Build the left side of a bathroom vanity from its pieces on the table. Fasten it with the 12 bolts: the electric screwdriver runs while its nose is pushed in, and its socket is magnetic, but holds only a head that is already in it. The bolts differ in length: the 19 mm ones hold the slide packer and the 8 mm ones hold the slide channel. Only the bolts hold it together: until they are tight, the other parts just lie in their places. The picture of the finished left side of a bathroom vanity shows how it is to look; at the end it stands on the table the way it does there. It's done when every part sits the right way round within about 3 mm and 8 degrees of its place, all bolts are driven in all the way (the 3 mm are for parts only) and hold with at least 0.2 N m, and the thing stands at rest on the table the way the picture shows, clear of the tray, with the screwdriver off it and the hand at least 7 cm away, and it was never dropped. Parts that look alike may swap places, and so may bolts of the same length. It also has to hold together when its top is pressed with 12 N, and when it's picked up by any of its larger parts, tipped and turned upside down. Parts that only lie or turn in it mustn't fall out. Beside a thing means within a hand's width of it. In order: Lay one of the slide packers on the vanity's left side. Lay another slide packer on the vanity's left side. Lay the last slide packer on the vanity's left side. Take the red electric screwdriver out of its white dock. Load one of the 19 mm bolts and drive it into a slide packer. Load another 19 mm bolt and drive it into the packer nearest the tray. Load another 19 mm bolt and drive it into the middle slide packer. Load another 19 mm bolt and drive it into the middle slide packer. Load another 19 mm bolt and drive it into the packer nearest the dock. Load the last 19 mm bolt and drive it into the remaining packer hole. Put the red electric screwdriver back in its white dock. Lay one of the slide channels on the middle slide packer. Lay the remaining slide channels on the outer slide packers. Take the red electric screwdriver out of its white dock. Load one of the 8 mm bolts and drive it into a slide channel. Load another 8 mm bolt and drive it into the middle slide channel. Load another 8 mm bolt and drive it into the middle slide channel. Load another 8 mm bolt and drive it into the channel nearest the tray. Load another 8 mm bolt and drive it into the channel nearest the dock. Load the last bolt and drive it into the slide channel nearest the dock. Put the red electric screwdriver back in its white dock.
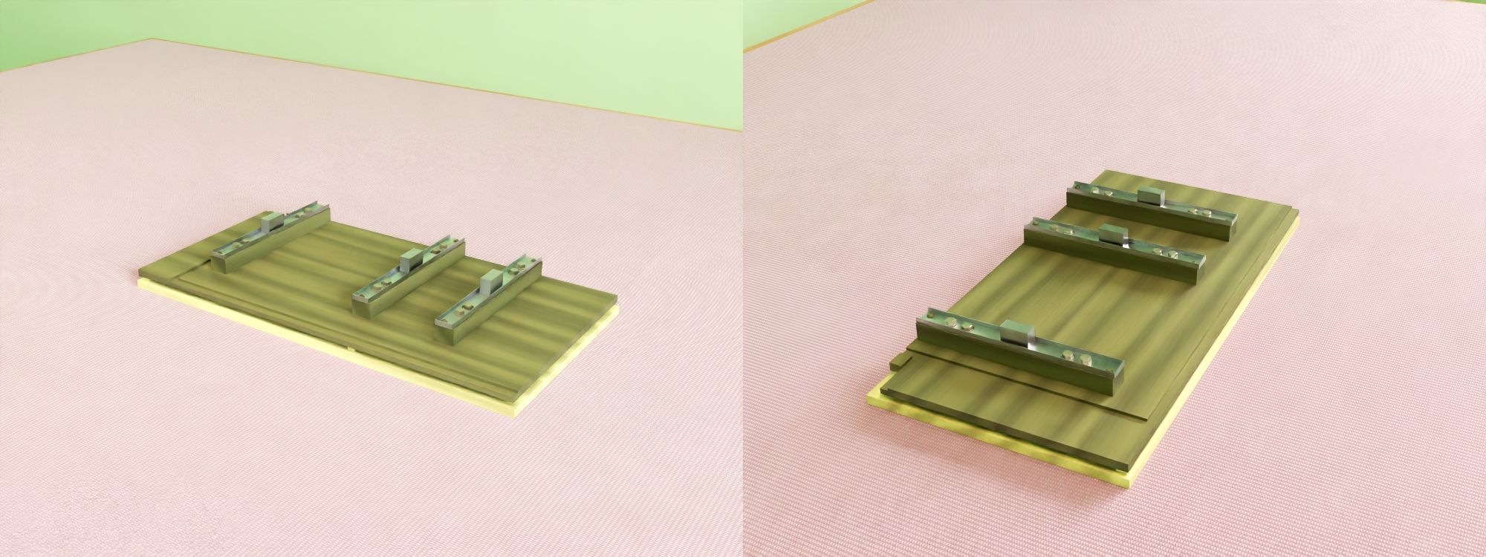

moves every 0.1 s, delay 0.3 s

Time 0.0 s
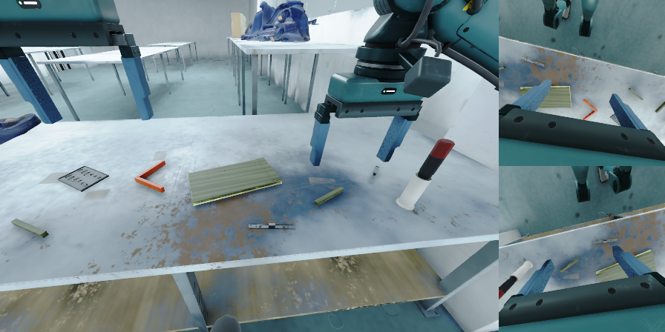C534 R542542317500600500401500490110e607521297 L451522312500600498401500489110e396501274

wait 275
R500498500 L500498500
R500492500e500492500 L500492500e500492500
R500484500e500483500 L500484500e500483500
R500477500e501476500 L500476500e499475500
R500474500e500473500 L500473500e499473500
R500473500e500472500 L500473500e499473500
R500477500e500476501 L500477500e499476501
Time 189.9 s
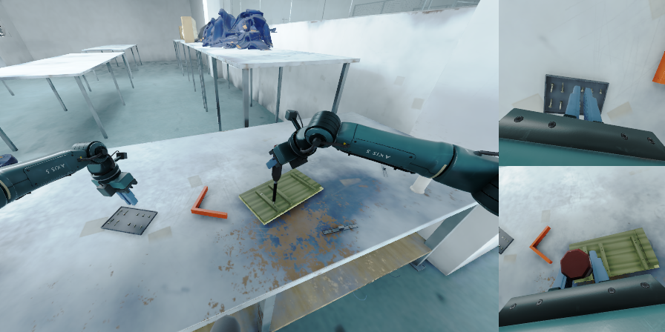C534 R519581374463576553582500557030e603545303 L397618365510599510598492480009e394548286

L499510500500500501500
L500505500
L500501500
hold
hold
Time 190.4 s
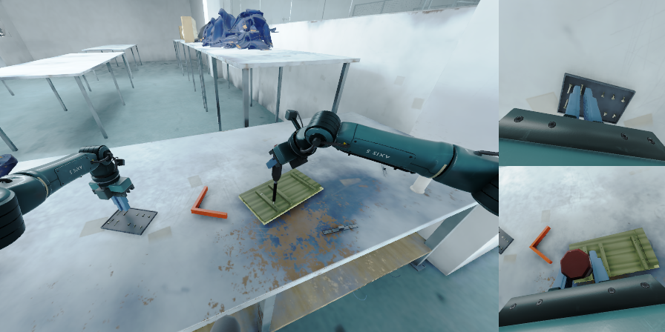C534 R519581374463576553582500557030e603545303 L390625364501600501599499487009e404552292

hold
hold
hold
hold
hold
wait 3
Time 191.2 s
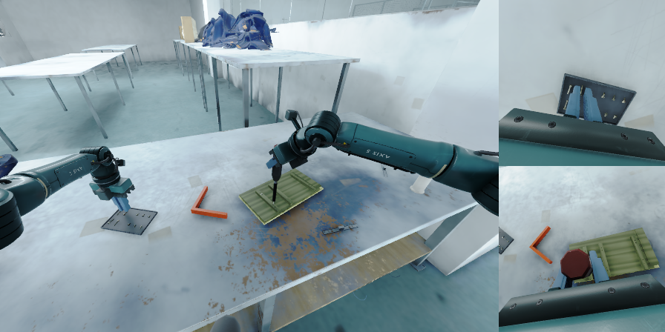C534 R519581374463576553582500557030e603545303 L390625365500600501599500487009e403553292

hold
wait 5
L500501500
L500504500
R499500500 L500507500
R499502500 L500508500
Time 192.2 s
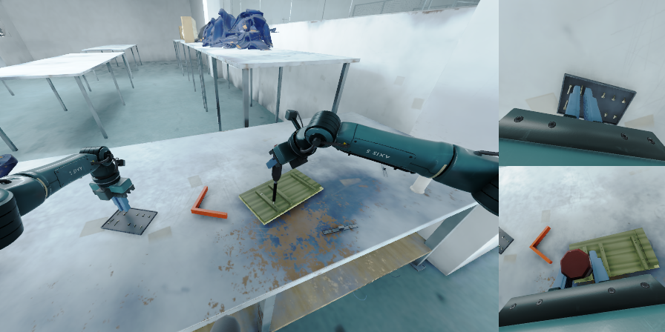C534 R519581374463576553582500557030e603545303 L390625365500600501599500487009e403553292

R499504499 L500506500
L500505500
L500504500
L500503500
hold
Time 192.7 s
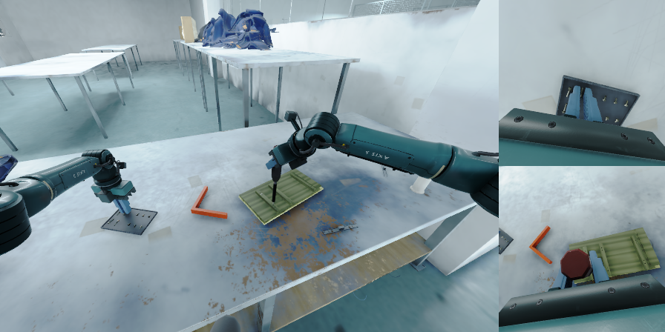C534 R519582374463576553582500557030e602545303 L390628365501600501599500487009e405554293

R500499500
L500501500500500500491
hold
hold
L500502500
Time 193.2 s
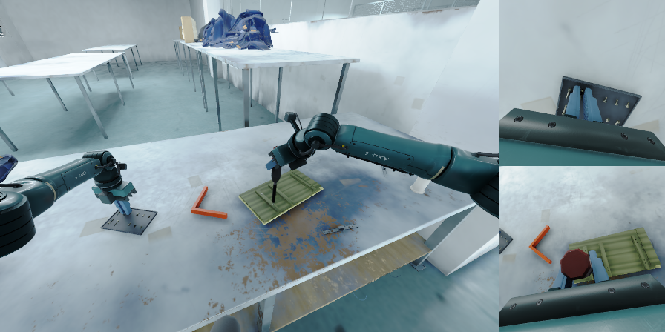C534 R519583374463576553582500557030e602545303 L390629365500600501599500487009e406555293

hold
hold
hold
hold
hold
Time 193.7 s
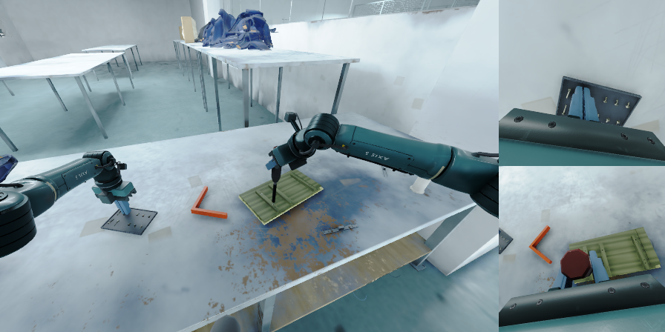C534 R519583374463576553582500557030e602545304 L390629365500600501599500487002e406555293

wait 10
R500500500
R500501500
R500502500
R500503500
R500503500
R501503500
R501503500
R500503500
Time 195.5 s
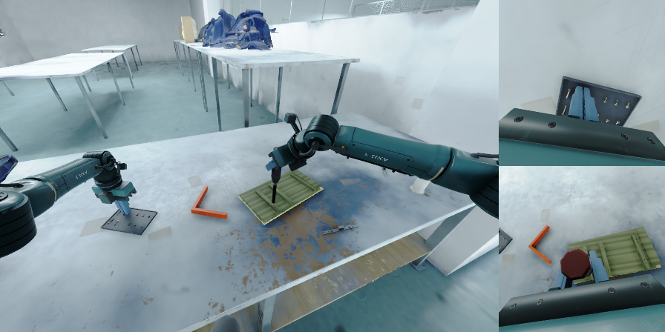C534 R519583374463576553582500557030e602546304 L390629365500600501599500487002e406555293

R500503500500500500500
hold
hold
hold
hold
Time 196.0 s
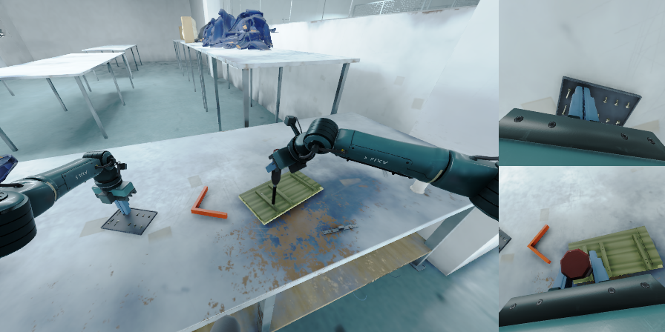C534 R519585374463576554582500557030e603547303 L390629365500600501599500487002e406555293

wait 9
L500501500
R499503500 L500495500
R499505500 L501486500500499500500
R500507500 L510474500500495495500
R500507500 L523468499501490489500
R500507501 L536473500502484482500
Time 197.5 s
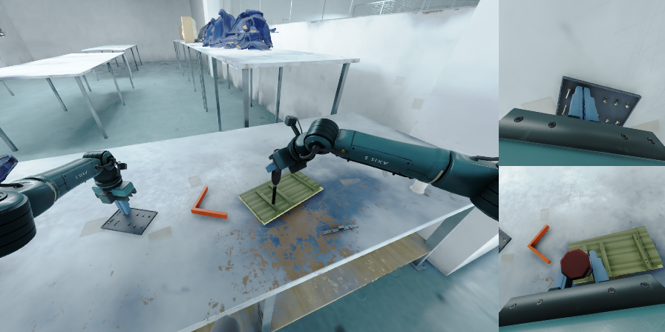C534 R519585374463576554582500557030e603547303 L390629365500600501599500487002e406555293

L545483501502480478500
R500506501 L549490501500477475500
L551491500497477474500
R500506500 L550492500495477474500
L550493501493477474500
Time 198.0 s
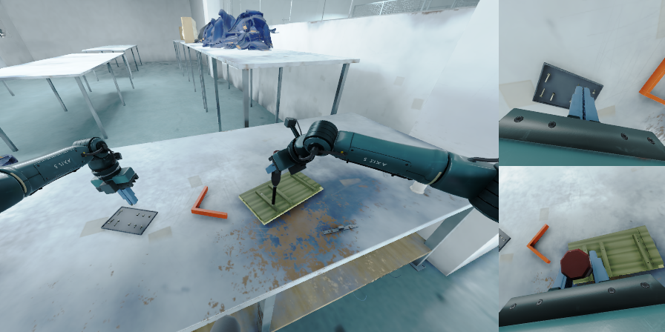C534 R519586374463576554582500557030e603547303 L403616365522597506597478508002e396549288

R500506500 L549493500490478473500
L548492499487479474500
L548492499485479474500
L548491500484480474500
L547491499482481474500
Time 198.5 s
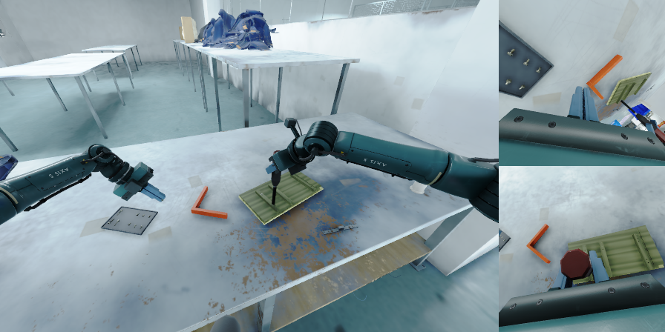C534 R519586374463576554582500557030e603547303 L430612365559579514566442548002e393555284

L547490498480483474500
L547491498478484474500
R500506501 L547492499477485474500e509517500
L547492500475487474500
L545491500474489475500
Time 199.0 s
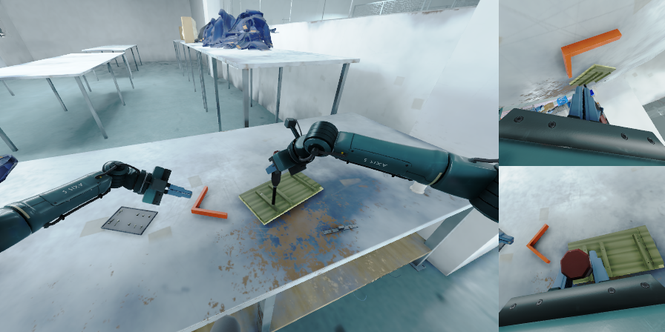C534 R519586374463576554582500557030e603547303 L454607364584550520515443581002e394564282

L540491500477491478500
L534492500481493482500
L525492502487495488500
L518491502493497494500
R500506500 L511492503498499498500
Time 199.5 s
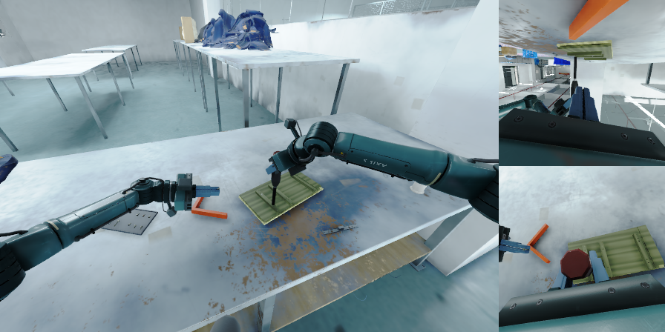C534 R519587374463576554582500557030e603548303 L478602364595519525477486596002e400573282

L507495502
L503498502
R500506501
hold
hold
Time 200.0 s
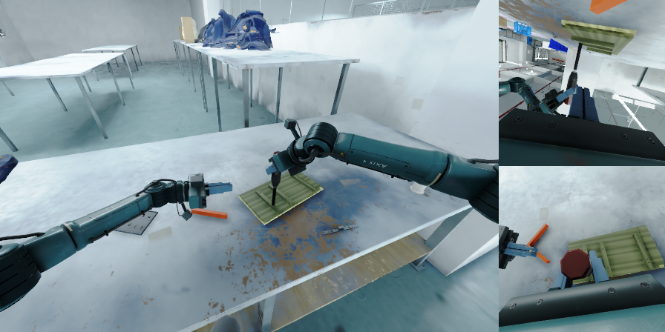C534 R519587374463576554582500557030e603548303 L487598365595511528472501596002e403575284

hold
hold
hold
hold
R500506500
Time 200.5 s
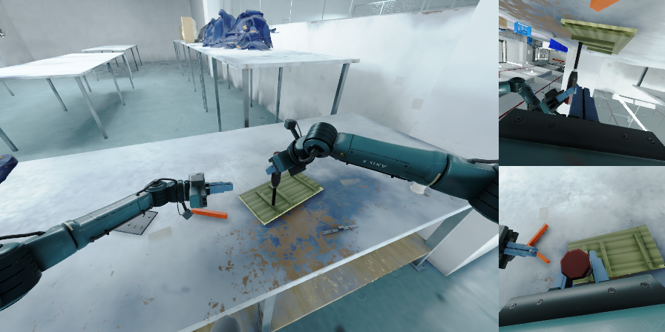C534 R519587374463576554582500557030e603548303 L487598365595511528472501596002e403575284

hold
hold
hold
hold
hold
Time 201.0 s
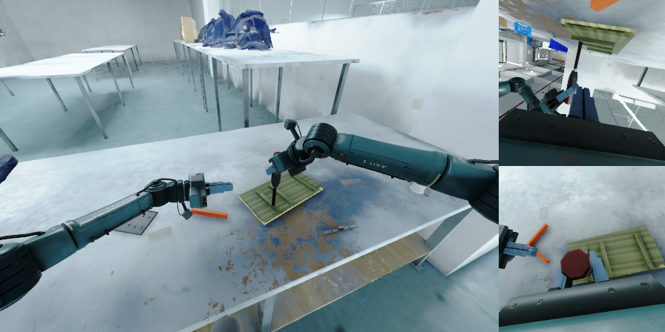C534 R519588374463576554582500557030e603548303 L487598365595511528472501596002e403575284

hold
hold
hold
hold
hold
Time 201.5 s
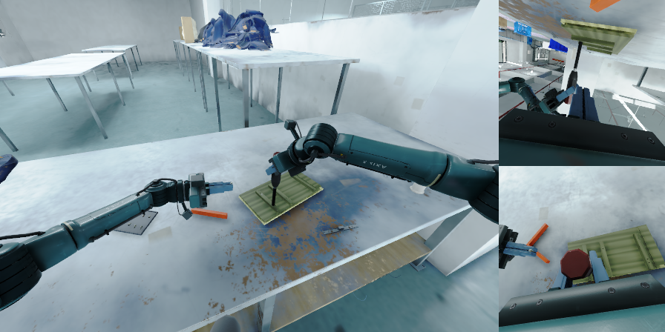C534 R519588374463576554582500557030e603548303 L487598365595511528472501596002e403575284

R500506500
hold
hold
hold
hold
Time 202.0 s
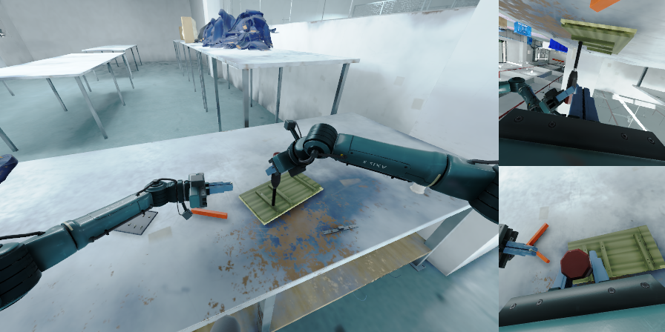C534 R519588374462576554582500558030e603548303 L487598365595511528472501596002e403575284

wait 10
R500505501
R498502503498500499500
R496500506495500497500
R492501511491500493500
R488505516487500491500
R486507519485500489500
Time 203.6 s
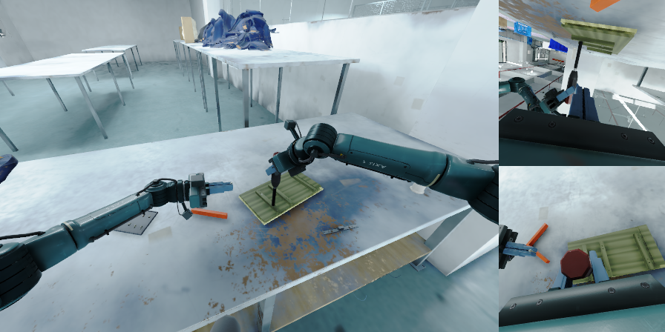C534 R519588374463576553582500557030e602548304 L487598365595511528472501596002e403575284

R486509520484500489500
R487510519484500488500
R488511517485500489500
R491506512490500492500
R494500508495500496500
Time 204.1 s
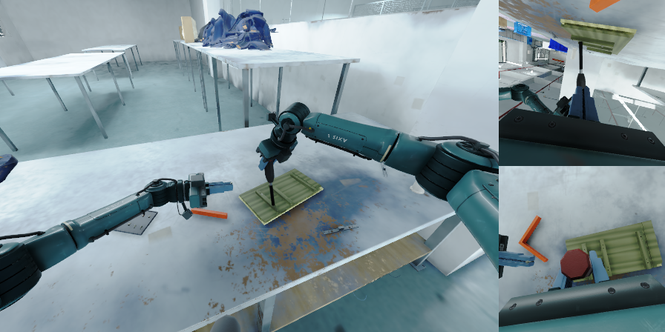C534 R513590382477591534582500557030e583543314 L487598365595511528472501596002e403575284

R496492505
R496485504501500501500
R496482502502500502500
R495480499503500502500
R492475493506500504500
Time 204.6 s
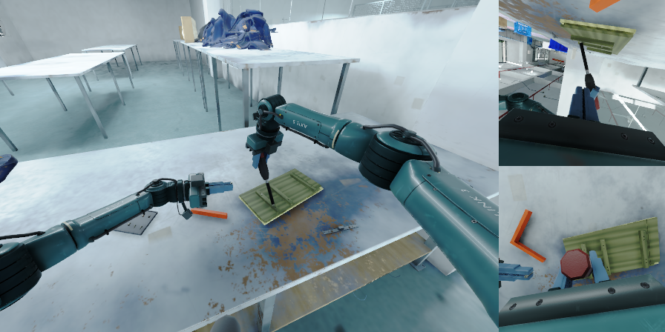C534 R509592388488598518582500557030e561541317 L487598365595511528472501596002e403575284

R486468486509500506500
R482462480511500508500
R479460478513500509500
R478460477513500510500
R478462477513500510500
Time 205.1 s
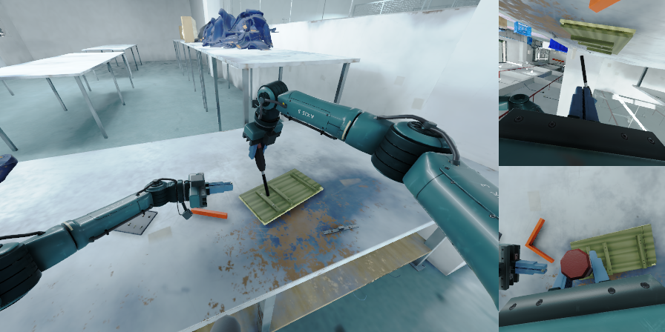C534 R505580385482595527582499557030e567537317 L487598365595511528472501596002e403575284

R480466480512500509500
R481472483510500507500
R480482488507500505500
R479491491504500503500
R482498495
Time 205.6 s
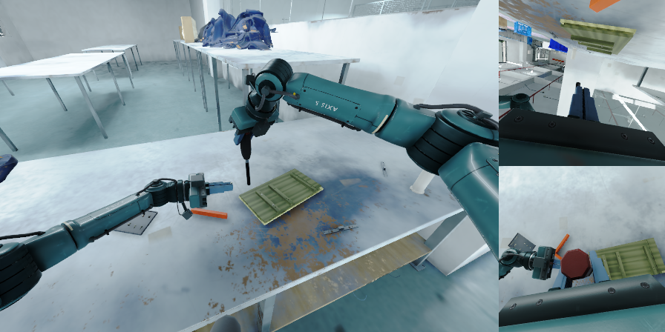C534 R494560374467581548582500557030e578532315 L487598365595511528472501596002e403575284

R488501498
R493502500
R496502500
hold
R499500499
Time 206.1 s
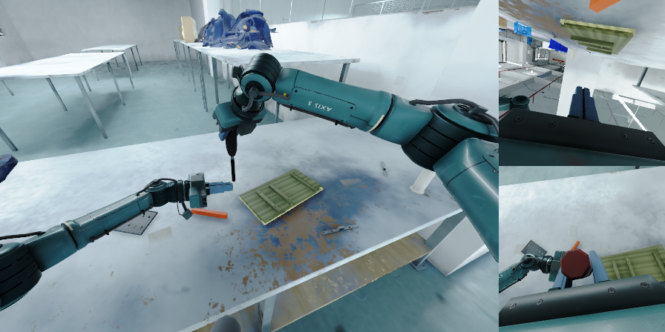C534 R485556370463576553582500557030e574530315 L487598365595511528472501596002e403575284

hold
hold
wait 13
L500500500500500500504
L500498500
L501496500
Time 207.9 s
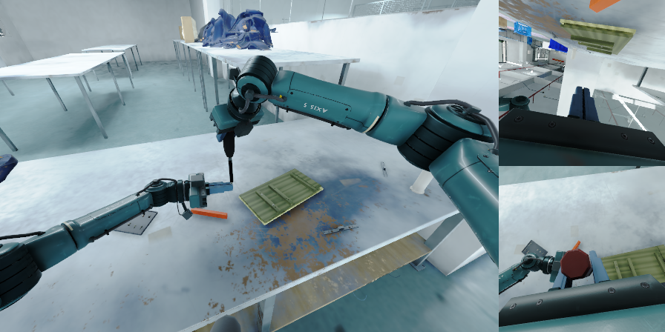C534 R484557370463576553582500557030e573530315 L487598365595511528472501596002e403575284

L501494500
L500494500
R500499500501500500500 L500492500
L500490500
L501491500
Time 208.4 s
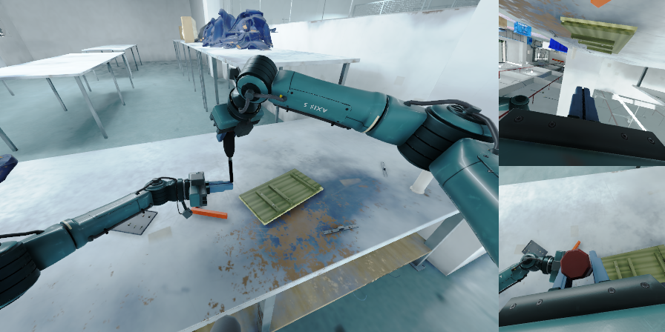C534 R484556370463576553582501557030e573530315 L487597365595512528472501596002e403574284

hold
hold
hold
L500499500
L500502500
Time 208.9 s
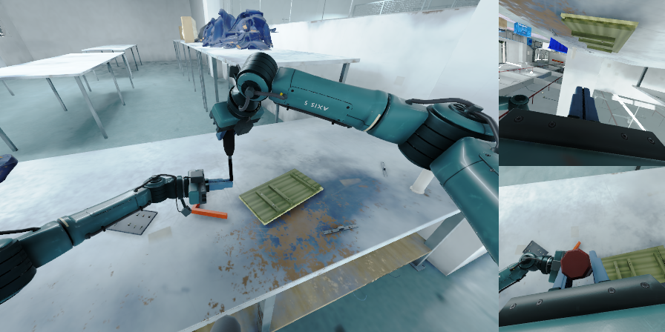C534 R484555370463576553582500557030e573530315 L487595365595512528472501596002e402573284

L500502500
hold
hold
hold
hold
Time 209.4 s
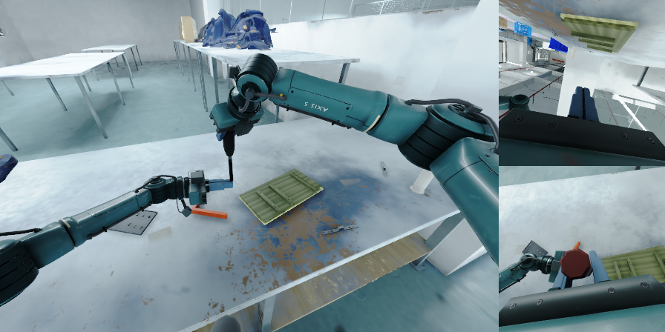C534 R484556370463576554582500557030e573530315 L487595365595512528472501596002e402573284

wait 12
L500500499500500499515
L500502499500500499508
hold
hold
R504501501 L495502499
R512504503 L488503497501500501500
R525509506 L477505495505502504500
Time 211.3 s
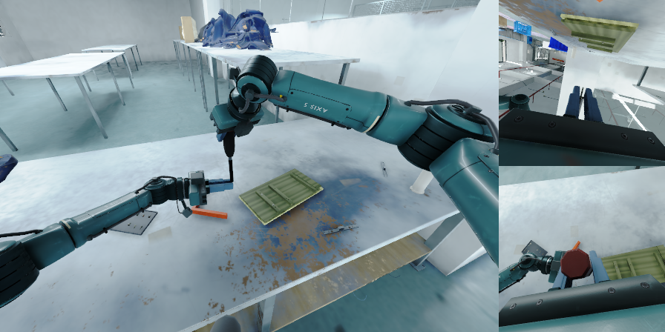C534 R484556370463576554582500557030e573530315 L487596365595511528472501596010e403574284

R537513508 L467507492511505509500
R546515510e538510488 L458510492519508515500
R550516512 L453513493526511522500
R551517513 L452514494529514525500
R551520513 L451514494529516526500
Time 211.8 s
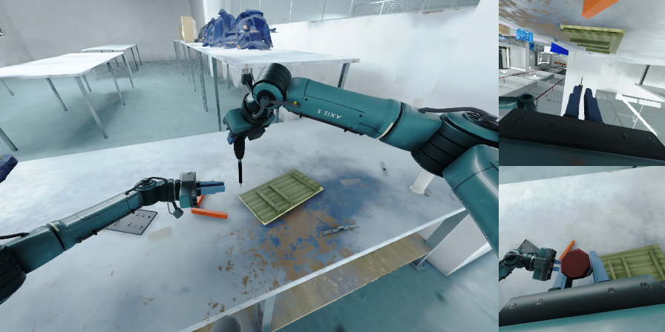C534 R493560372463576554582500557030e581533314 L479598363595514526475492597010e398573281

R549518512 L451513493528517526500
R546516512 L450513494527518527500
R540516511 L450514494525520528500
R529517509 L450513494522521528500
R517516506 L449513494518522527500
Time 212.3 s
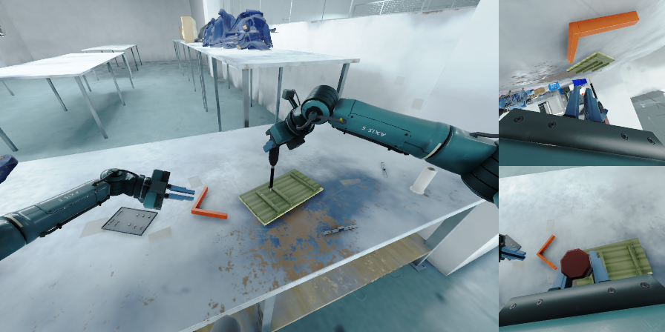C534 R519571379463576554582500557030e600540305 L454605359588544517513443581010e391565278

R507515502 L447513494516522528500
R502512500 L447513494514523528500
R501508499 L446512493512524528500
R500503499 L446512493508524528500
R500501499 L447512494504524528500
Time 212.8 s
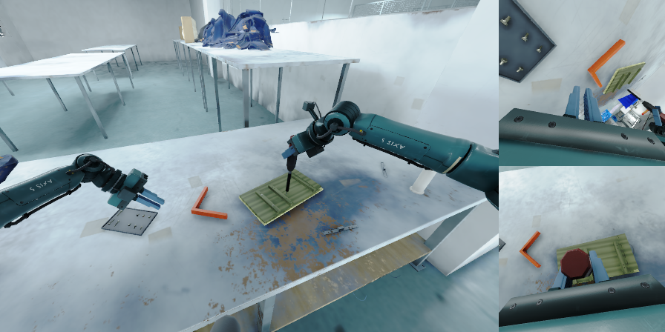C534 R533579383463576554582500557030e606545301 L427612356562577511568439541010e386556276

L450511495501522526500
L457510495500520524500
L466511496499516519500
L476515496499511513500
L485516497499506508500
